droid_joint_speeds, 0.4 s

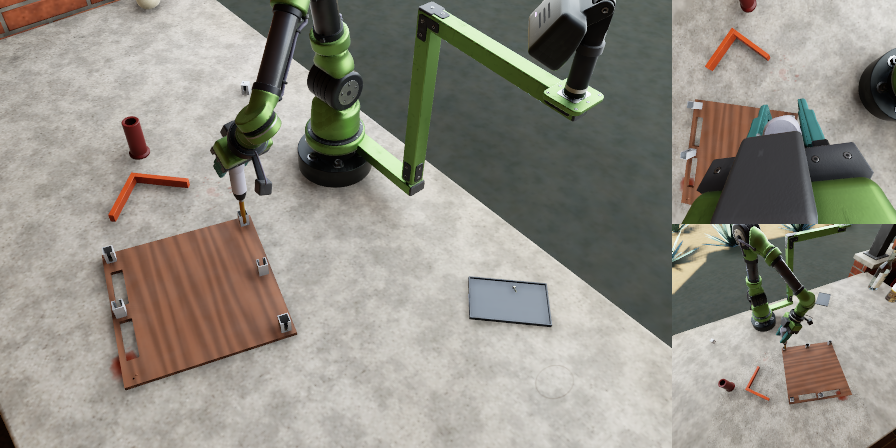R joints -3 6 27 125 -59 87 112, 270 25 163, 0 -57 -82, -100 0 0, 39. Camera 659 857 970, -41 -54 -74, -79 61 0

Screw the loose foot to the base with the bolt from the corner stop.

[0.00, 0.01, 0.00, 0.00, 0.00, -0.01, 0.01, 1.00]
